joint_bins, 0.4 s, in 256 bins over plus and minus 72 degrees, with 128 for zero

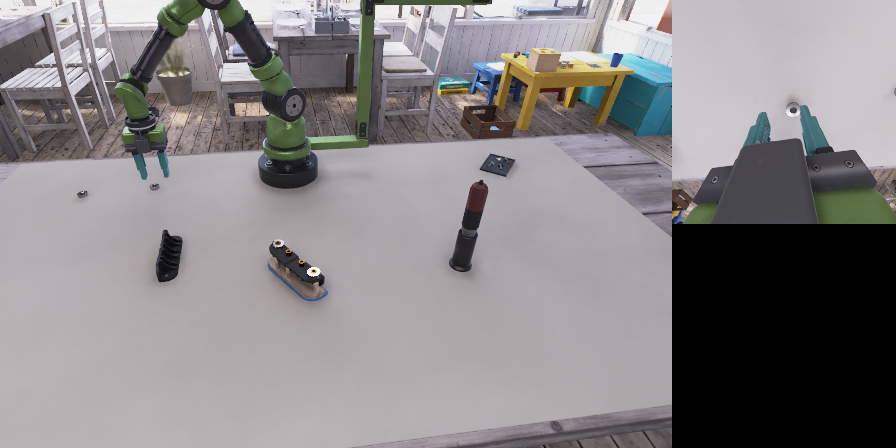R joints 54 24 -33 120 7 48 -117, 49 -352 54, 1 0 -100, 8 -100 0, 44. Camera 1067 -12 604, -80 11 -60, 13 99 1

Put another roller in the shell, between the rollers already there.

129 137 124 125 139 126 116 120
